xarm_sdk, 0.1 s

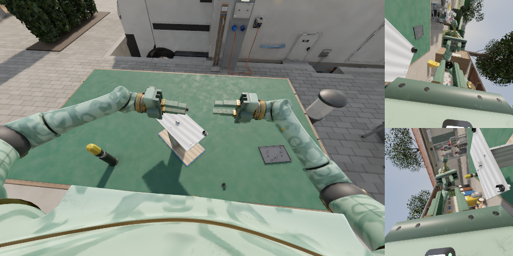R 428 -50 334, -1 100 -1, 1 -1 -100, 30. L 410 68 335, 0 -99 -12, -8 -12 99, 19. Base. Head 5 57. Camera 113 7 676, 54 5 -84, 9 -100 0
right.set_servo_cartesian([427.7, -50.5, 334.5, -90.7, -0.7, 0.6])
right.set_gripper_position(230)
left.set_servo_cartesian([409.7, 68.4, 335.0, 96.7, -4.3, -0.6])
left.set_gripper_position(145)
base.move(0.0, 0.0, 0.0)
head.move(5.4, 56.8)

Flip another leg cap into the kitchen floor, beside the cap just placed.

right.set_servo_cartesian([427.8, -49.6, 335.1, -90.3, -0.3, 0.9])
right.set_gripper_position(235)
left.set_servo_cartesian([423.1, 30.3, 333.9, 92.0, -1.4, 0.6])
left.set_gripper_position(0)
